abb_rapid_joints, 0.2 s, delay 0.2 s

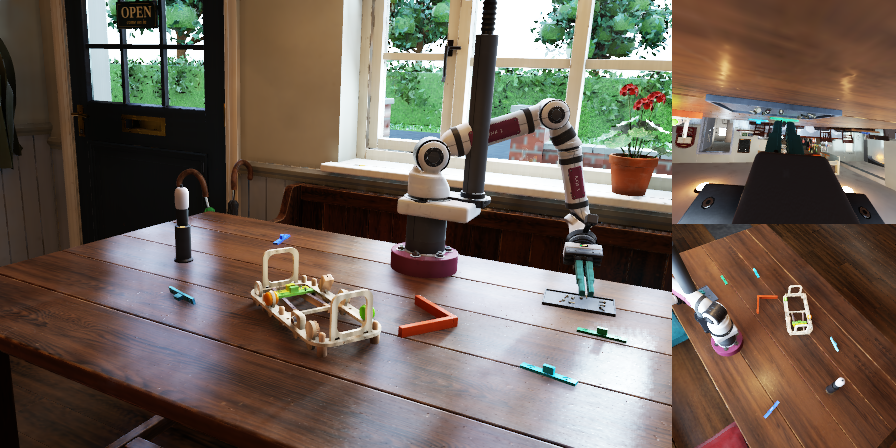R joints -118 63 102 -93 81 -39, 30 391 30, 87 22 -44, -25 97 0, 6. Camera 1375 488 471, -85 -46 -24, -49 87 3
MoveAbsJ [-118.1,63.1,101.7,-93.4,81.3,-38.6], vmax, fine, tool0;
g_MoveTo 6.0;

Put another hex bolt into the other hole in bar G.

MoveAbsJ [-113.6,60.1,102.1,-91.2,82.1,-34.4], vmax, fine, tool0;
g_MoveTo 0.0;
